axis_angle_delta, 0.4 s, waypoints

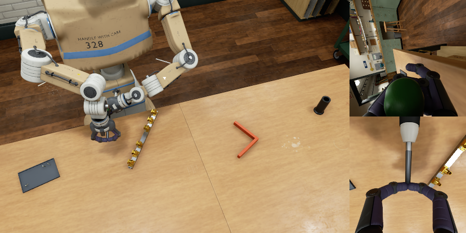R 470 -143 95, 0 0 -100, 26 97 0, 0, tips 0 -6 129, 0 7 130. L 291 -166 67, -21 -88 -42, 12 41 -91, 0, tips 0 4 140, 0 19 67. Base. Camera 1150 -151 1131, -54 24 -81, 40 92 1

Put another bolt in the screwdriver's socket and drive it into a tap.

right position: -0.2 0.2 0.0; rotation: 0.41 0.13 0.90 0.5; thumb: 0.0 0.8 -0.6; index: 0.0 -1.5 -1.2
left position: -0.4 0.2 0.0; rotation: 0.38 0.55 -0.74 1.1; thumb: 0.0 -0.7 -0.2; index: -0.3 -2.9 -4.7
base: 0.0 -0.1 0.0
